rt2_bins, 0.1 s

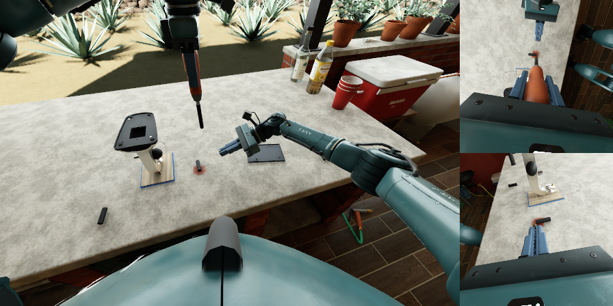R 534 9 81, -17 88 -44, 98 21 4, 2. L 525 70 349, -1 -1 -100, -100 -8 1, 34. Base. Camera 109 -2 527, 68 -2 -73, -3 -100 0

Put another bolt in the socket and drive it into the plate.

0 128 129 128 129 130 127 255 129 124 122 127 128 96 255 128 128 128
